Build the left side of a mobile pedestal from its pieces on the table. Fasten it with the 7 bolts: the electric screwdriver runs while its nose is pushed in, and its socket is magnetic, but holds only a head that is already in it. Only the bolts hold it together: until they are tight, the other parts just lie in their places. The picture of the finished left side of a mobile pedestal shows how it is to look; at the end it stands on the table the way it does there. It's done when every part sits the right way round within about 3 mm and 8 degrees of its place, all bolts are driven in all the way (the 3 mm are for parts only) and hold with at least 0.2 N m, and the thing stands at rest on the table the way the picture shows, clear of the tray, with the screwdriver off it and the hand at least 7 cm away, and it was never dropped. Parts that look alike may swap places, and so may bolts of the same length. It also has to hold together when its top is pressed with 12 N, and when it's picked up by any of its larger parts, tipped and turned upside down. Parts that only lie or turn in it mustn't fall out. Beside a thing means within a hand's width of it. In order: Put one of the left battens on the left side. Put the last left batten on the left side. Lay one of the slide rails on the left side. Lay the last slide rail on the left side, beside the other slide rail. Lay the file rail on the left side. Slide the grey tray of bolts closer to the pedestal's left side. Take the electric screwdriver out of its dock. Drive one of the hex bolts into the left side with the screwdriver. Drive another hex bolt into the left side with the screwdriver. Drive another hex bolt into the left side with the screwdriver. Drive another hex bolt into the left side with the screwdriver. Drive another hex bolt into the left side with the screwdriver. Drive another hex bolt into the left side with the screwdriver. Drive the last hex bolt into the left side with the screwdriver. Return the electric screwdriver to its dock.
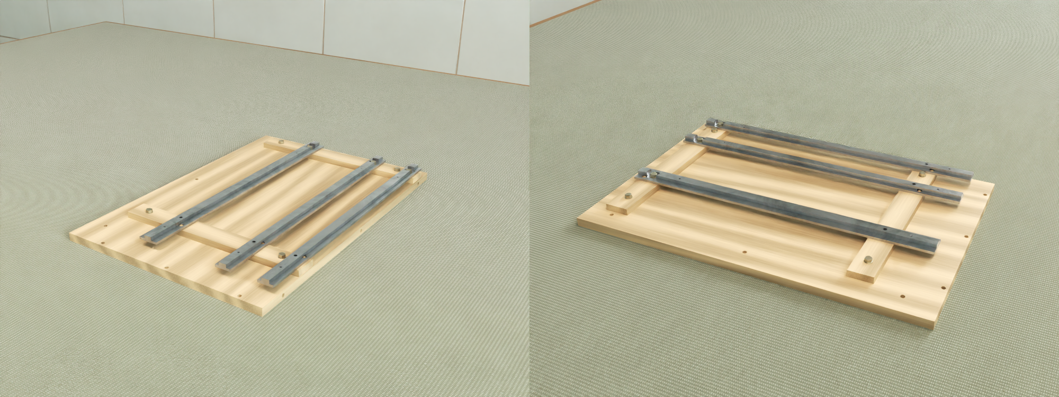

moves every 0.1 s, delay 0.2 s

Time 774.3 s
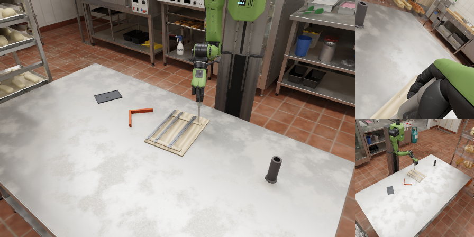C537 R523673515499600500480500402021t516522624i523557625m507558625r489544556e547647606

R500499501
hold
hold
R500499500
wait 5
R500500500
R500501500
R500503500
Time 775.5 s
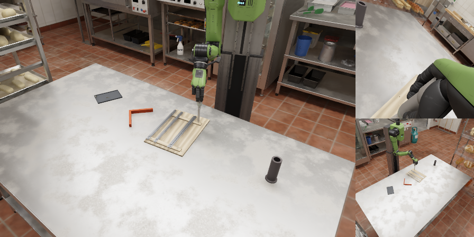C537 R523673515499600499480499402021t516522624i523557625m506558625r489544556e547647606

R500504500t500519496
R500504500
R500503500
R500504501t500519495i499493497
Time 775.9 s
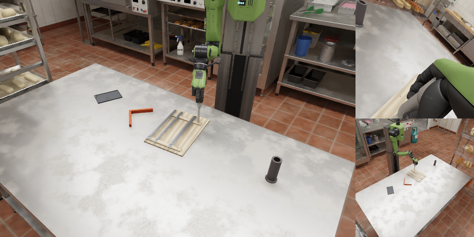C537 R523675515499600499480499402021t516521624i523557625m506558625r489544556e547647606

hold
R500504500
hold
hold
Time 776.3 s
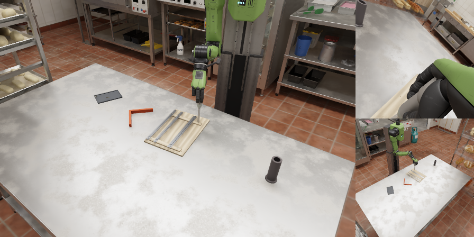C537 R523675515499600499480499402021t516521624i524556625m506558625r489544556e547647606

hold
hold
hold
hold
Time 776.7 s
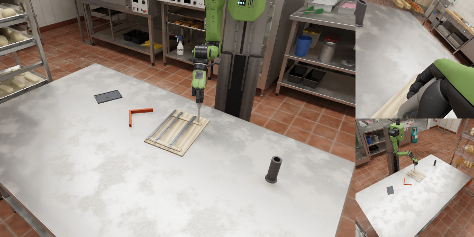C537 R523675515499600499480499402021t516521624i524556625m506558625r489544556e547647606

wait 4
Rt499515497i499495498m500493497
R500504500t499513498i499497499m500494498
R500505500t499511498m500495498
R500506501t499510498i499498499m499496498
R500507501t499509498
R500508501t499508499i500499500
R500508501m500497499
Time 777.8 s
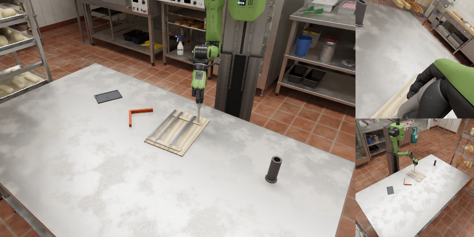C537 R523675515499600499480499402022t516521624i524557625m506558625r489544556e547647607

R500509501t499508499
hold
Rt499507499
Rr500499501
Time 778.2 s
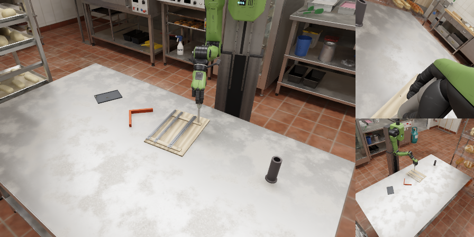C537 R523676515498600499480498402022t516520624i524557625m506558625r489544556e547647607

Rm500498500
R501509502
hold
Rm500498499
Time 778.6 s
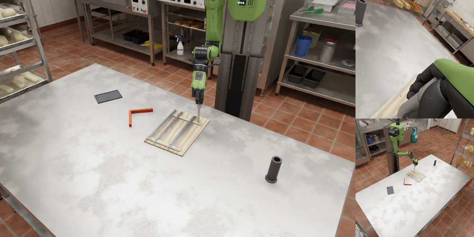C537 R522676515498600499480499402022t516520624i524557625m506558625r489543556e547647607

R500509501
hold
hold
hold
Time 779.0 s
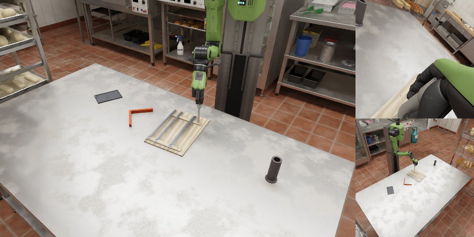C537 R522676515498600499480498402022t516520624i524557625m506558625r489543556e547647607

hold
R501509501
hold
hold
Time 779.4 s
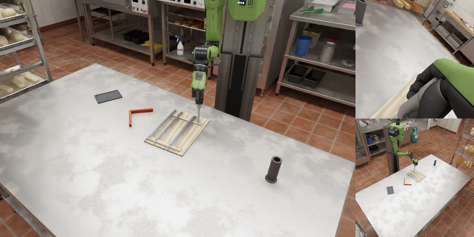C537 R522676515498600499480498402022t516520624i524557625m506558625r489543556e547647607

hold
R500509501
Rt500507499
hold
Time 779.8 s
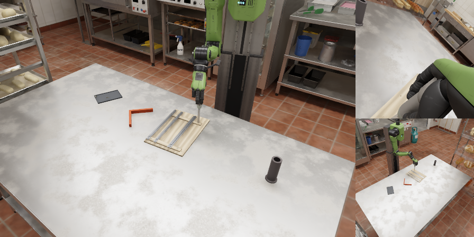C537 R523677515498600499480498402022t516520624i524557625m506558625r489543556e547647607

R501509502
hold
hold
R501509501
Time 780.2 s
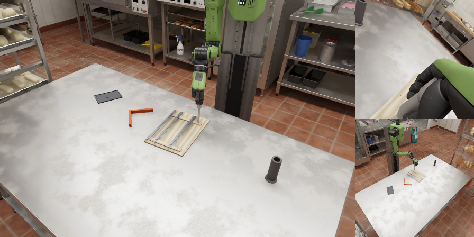C537 R523677515498600499480498402023t516520624i524557625m506558625r489543556e547647607

hold
hold
R501509501
hold
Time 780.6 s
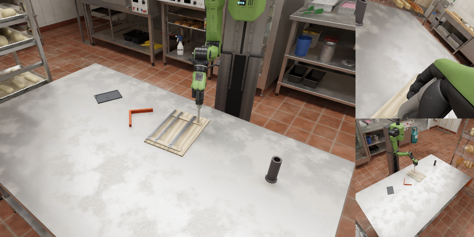C537 R523677515498600499480498402023t516520624i524557625m506558625r489543556e547647607

hold
R501509501
hold
Rt503508499
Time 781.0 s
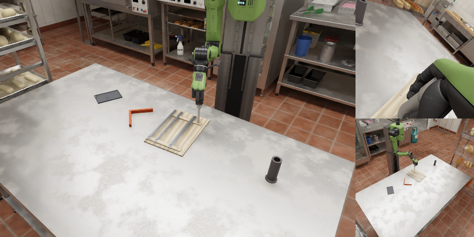C537 R523677515498600499480498402023t515520624i524557625m506558625r489543556e547647607

R501509502
hold
hold
hold
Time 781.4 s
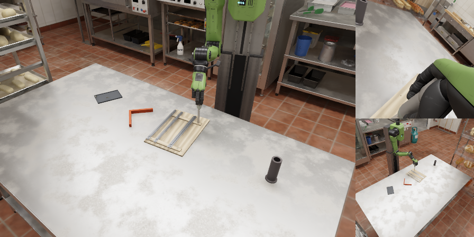C537 R522677515498600498480498402024t515519624i524557625m506558625r489543557e547647607

R502510501
hold
hold
hold
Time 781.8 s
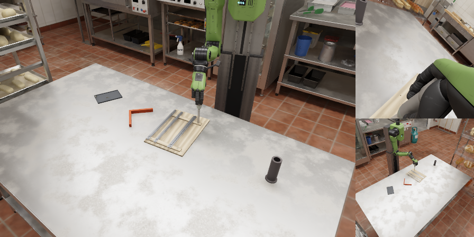C537 R522677515498600498480498402024t515519624i524557625m506558625r489543557e547647607

Rt502508499
hold
Rt503508499
hold
Ri499498499
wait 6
Rt503510499r501500501
Rt503516497i499495498m500495498
Rt503521495i499492497m500493497r501500500
R502508501t503521495m500493497
R502506501r500500499
R502504500m499493497
R503501500
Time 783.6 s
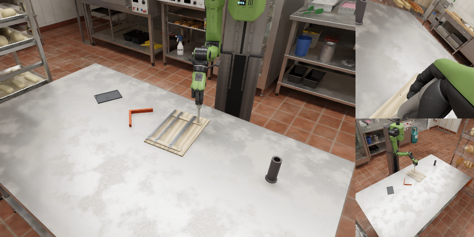C537 R522677515498600499480498402022t516520624i524556625m506558625r490543557e547647607

R503499501
R502499501
R501500501
Ri498492497
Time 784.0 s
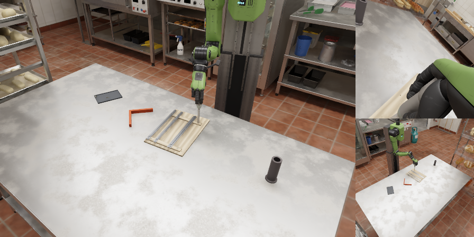C537 R522676515498600499480499402022t516520624i524557625m506558625r489543557e547647607

R501499501500501499500
R500499501
R501499500
R503498499501499500500
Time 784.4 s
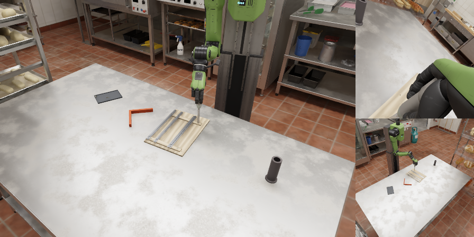C537 R522676516498600499479499402022t516521624i524557625m506558625r489543557e547647607

R505498499
R505498498500499500500
R503497499
R501496500500501499500
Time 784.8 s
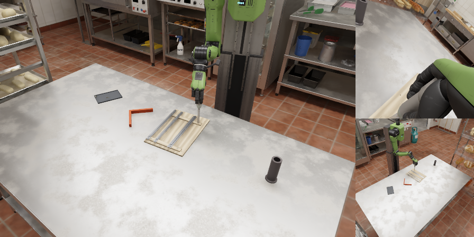C537 R522676515498600499480499402022t516521624i524557625m506558625r489543557e547647607

R499496501
R499496501500501499500
R501498500
R503499499
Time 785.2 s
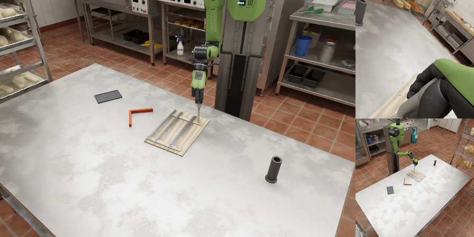C537 R522675516498600499480499402022t516521624i524557625m506558625r489543557e547647607

R504499498501499499500
R504498498501498500500
R502498499500499500500
R499498501
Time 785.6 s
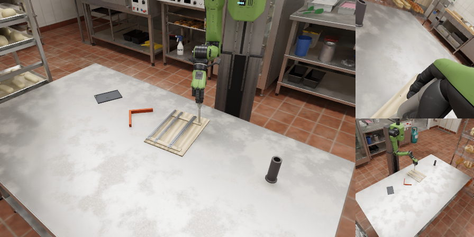C537 R523675515499600500480500402022t516520624i524557625m506558625r489543557e548647606

hold
hold
R500499500500500500500
hold
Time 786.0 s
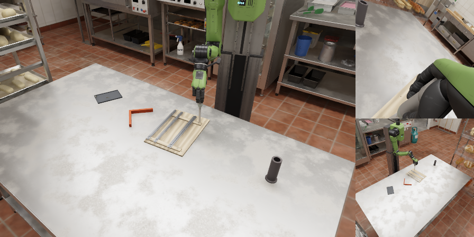C537 R523675515499600500480500402022t516520624i524557625m506558625r489543557e547647606

hold
hold
hold
hold
hold
hold
Rt502520496
hold
hold
hold
Rm500492496
Rt501520495
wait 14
R498496501500501500500
R495492502500503500500
R488490503500505499500
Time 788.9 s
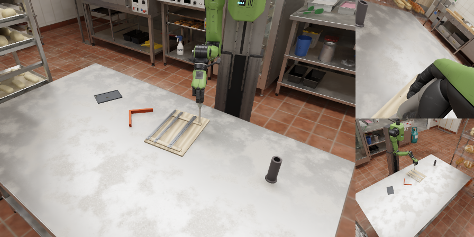C537 R523674515499600500480500402022t516521624i524557625m506558625r489543557e547647606

R481491506501508499500
R472491508501512499500
R464492511502515499500
R459493512502518500500
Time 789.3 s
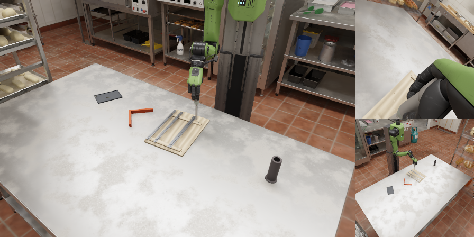C537 R515671517500600501469501405022t516521624i524557625m506558625r489543557e540647607

R456494512503519500500
R456493513503519500500
R457492514502519501500
R458492515502519501500
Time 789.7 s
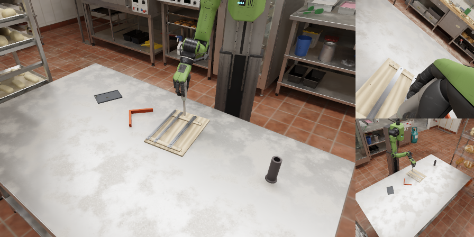C537 R498668523501600504445504417022t516521624i524557625m506558625r489543557e524645609

R459492515503519501500
R460491514503519501500
R460491514502519502500
R461492515502519502500
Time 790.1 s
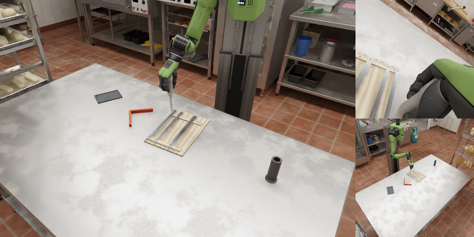C537 R481666529502600507424506435022t516521624i524557625m506558625r489543557e511641610

R461492515503519502500
R462493515503519502500
R462493516503519502500
R463493516502519503500
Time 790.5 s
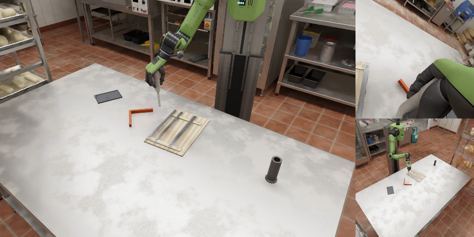C537 R465663535502599510409506459022t516521624i524557625m506558625r489543557e500636610

R464492516502519503500
R466492517502519502500
R466492517502519502500
R466491517502519503500
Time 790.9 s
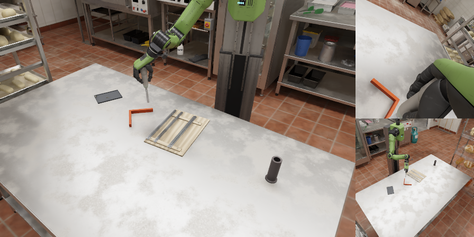C537 R450661541502599513401504486022t516521624i524557625m506558625r489543557e492630609

R466490518502519503500
R467490518502519503500
R467490519502519503500t500520496
R467489520501519503500i498491497
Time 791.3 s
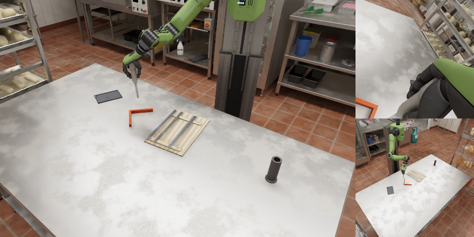C537 R436658548502599514401500514022t516521624i524557625m506558625r489543557e485624607

R467489520501519503500
R467489521501519502500
R468490523501519502500
R468489524500519503500m500493497
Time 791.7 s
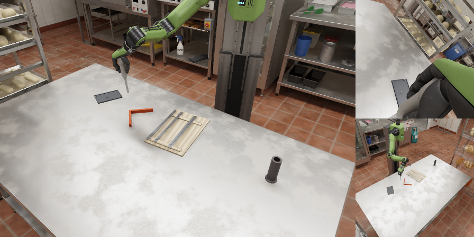C537 R422654556504599515409497541022t516520624i524557625m506558625r489543557e479617604

R469488526500519503500
R470488527499519503500
R471488528499519503500
R472488530498519503500t501520495
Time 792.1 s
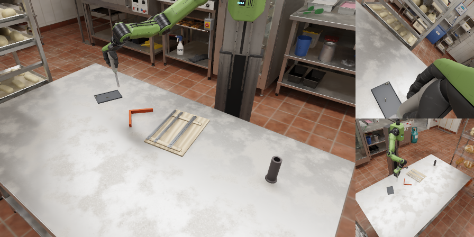C537 R408650567504599513424495564022t516520624i524557625m506558625r489543557e474610601

R473487531498519503500
R475486531497518503500
R479486529497516503500
R484488525497513503500
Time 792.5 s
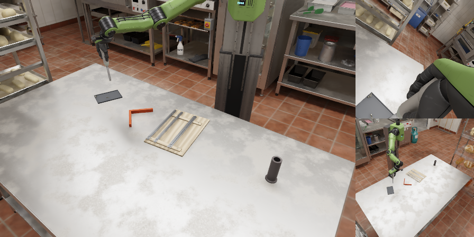C537 R397645579504600509444495583022t516521624i524557625m506558625r489543557e469601599

R489492520498510502500r500501499
R493495512
R497497504500502501500
hold
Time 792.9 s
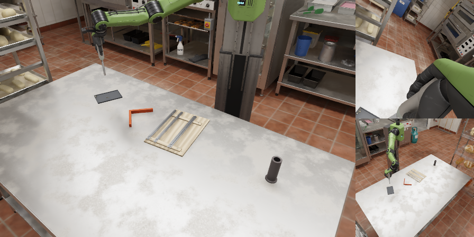C537 R391642588503600505457497590022t516521624i524557625m506558625r489543557e466595599

hold
R501498500500500500500
hold
hold
R501499500
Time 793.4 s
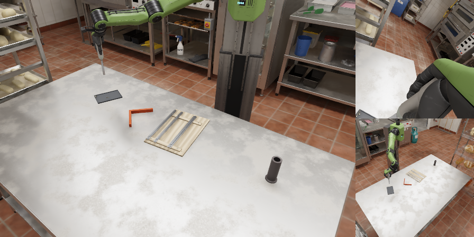C537 R391642588502600505458496591022t516521624i524557625m506558625r489543557e466595600

R501500500i498491496
R501504500
R501510500e500512500
R501517500e499521500
R500524500e499528500
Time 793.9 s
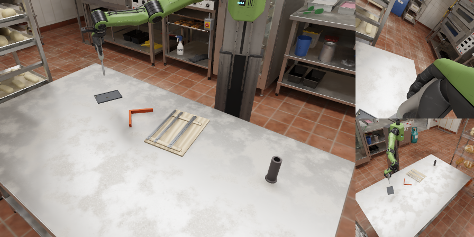C537 R391644588502600505458496591022t516521624i524557625m506558625r489543557e466597599

R499527500e499531500
R500531500e499535500
R501532499e499538500
R501531499e498540500
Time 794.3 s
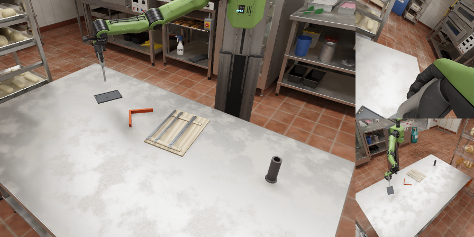C537 R391656588502600505458496591022t516521624i524557625m506558625r489543557e466608599

R500529500e497541501
R500525500e497539501
R500519500e496535501
R500512499e496528501
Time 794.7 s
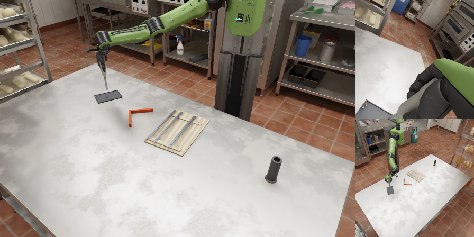C537 R391669588501600505458496590022t516521624i524557625m506558625r489543557e467619599

Re496519501
R500499500
hold
hold
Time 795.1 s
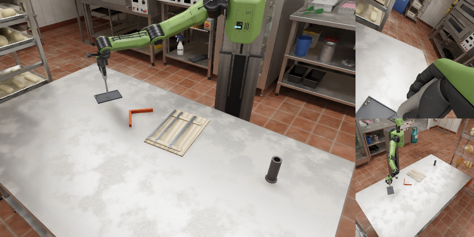C537 R391673588502600505458496591022t516521624i524557625m506558625r489543557e466626599

hold
hold
hold
hold
hold
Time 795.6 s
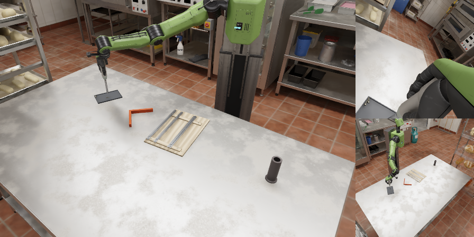C537 R391673588502600505458496591022t516521624i524557625m506558625r489543557e466625599

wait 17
Rt502520495
hold
hold
hold
hold
R500500498500498500500m499492496
R499502493500494500500
R499504489500491500500
R499505487500490500500
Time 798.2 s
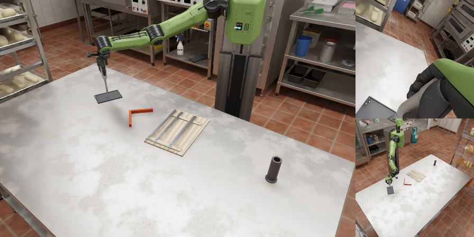C537 R391673587502600505455496589021t516521624i524557625m506558625r489543557e466626599

R499506487500490500500
R499507489500491500500
R499506493500493500500t501520496
R499505498
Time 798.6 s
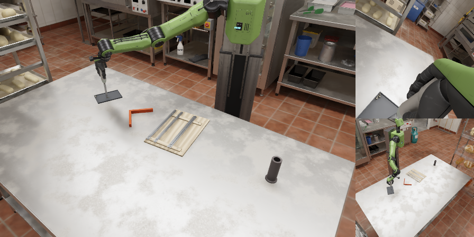C537 R390676582501600505442496582021t516521624i524557625m506558625r489543557e467628599

R499503501500500500500
R500501504500502500500m500493497
R500499505500503500500
R499498506500503500500t501520495
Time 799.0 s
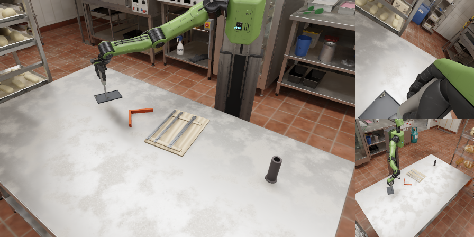C537 R390678582501600505441496581022t516521624i524557625m506558625r489543557e468629599

R499498505500503500500
R500498504500503500500
R501498504500503500500
R501498504500503500500
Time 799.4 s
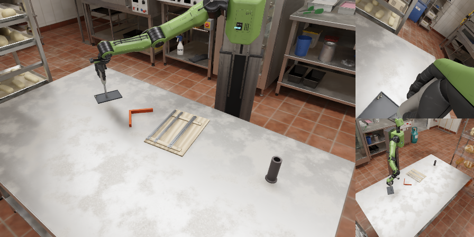C537 R389678584502600505444497583022t516521624i524557625m506558625r489543557e467628599

R501499504500503500500
R501499503
R501499503500502500500
R502498503500503500500
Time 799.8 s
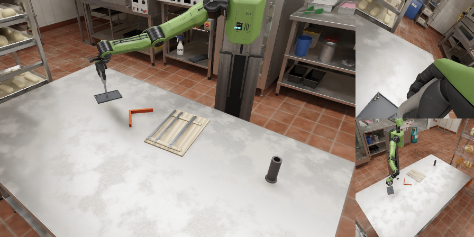C537 R390678585502600505448497585022t516521624i524557625m506558625r489543557e467627599

R502498503500503500500
R502498503500503500500
R501499503500503500500
R501499502500503500500
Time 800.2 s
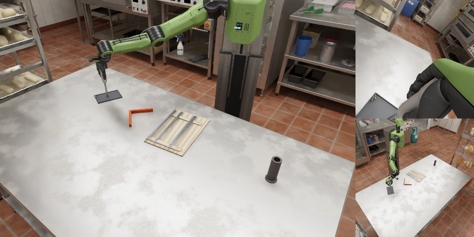C537 R390678587502600505451497587022t516521624i524557625m506558625r489543557e467627599

R502499502500503500500
R503499502
R502499502500502500500
R502498502500503500500
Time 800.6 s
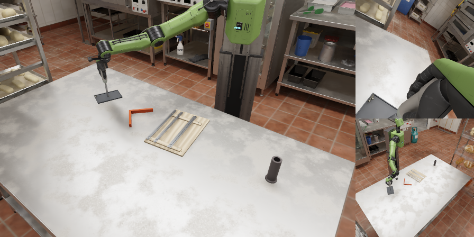C537 R391679588502600505455497589022t516521624i524557625m506558625r489543557e467627599

R502498502500503500500
R502498501500503500500
R502499501500503500500
R503499501500503500500
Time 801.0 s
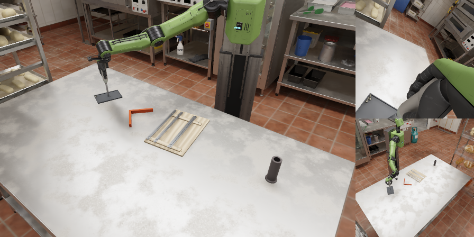C537 R391678589503600505458497591022t516521624i524557625m506558625r489543557e467627599

R503499502500503500500
R502498502500503500500
R502498502500502500500
R502498501500502500500
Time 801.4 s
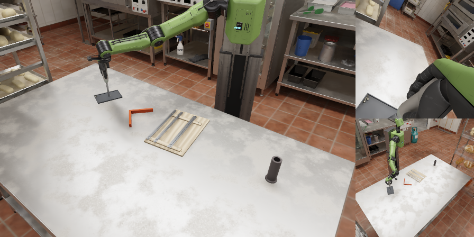C537 R392679589503600505462497593022t516521624i524557625m506558625r489543557e467626598

R503499501500503500500
R503498502500503500500
R502498502500503500500
R502498501500503500500
